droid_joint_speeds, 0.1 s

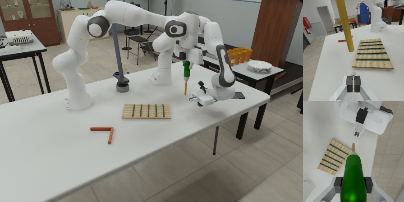R joints 33 31 20 75 -10 76 -37, 541 158 340, 0 0 -100, 100 0 0, 36. L joints -20 45 17 109 58 89 19, 560 200 113, -34 -94 -8, -92 35 -18, 2. Camera 1429 -676 786, -73 48 -49, 55 83 0

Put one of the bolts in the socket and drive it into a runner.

[0.00, 0.00, 0.00, 0.00, 0.00, 0.00, 0.00, 1.00, 0.07, 0.01, 0.04, 0.11, 0.17, 0.02, 0.47, 0.94]
